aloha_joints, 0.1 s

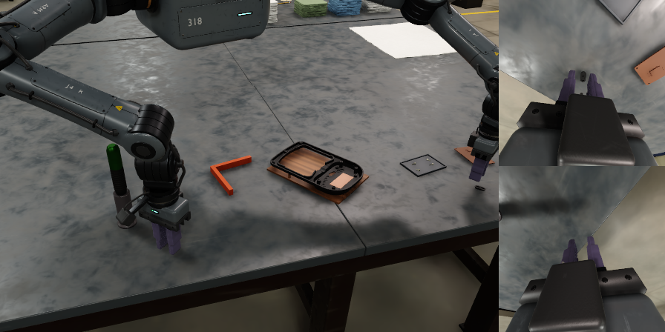R joints 79 57 -108 113 -67 -16 23, 381 -291 91, 0 0 -100, 86 51 0, 22. L joints 74 52 -109 49 -60 12 -69, 506 567 50, 0 0 -100, -33 94 0, 26. Torso joints 459. Base. Camera 1062 -492 758, -71 42 -56, 50 86 0
[1.293, 0.909, -1.897, 0.847, -1.043, 0.217, -1.206, 0.28, 1.375, 0.989, -1.882, 1.967, -1.166, -0.275, 0.408, 0.24, 0.459, 0.000, 0.000, 0.000]

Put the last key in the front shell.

[1.248, 0.876, -1.885, 0.773, -1.020, 0.238, -1.164, 0.23, 1.375, 0.989, -1.882, 1.967, -1.165, -0.276, 0.409, 0.24, 0.459, 0.000, 0.000, 0.000]
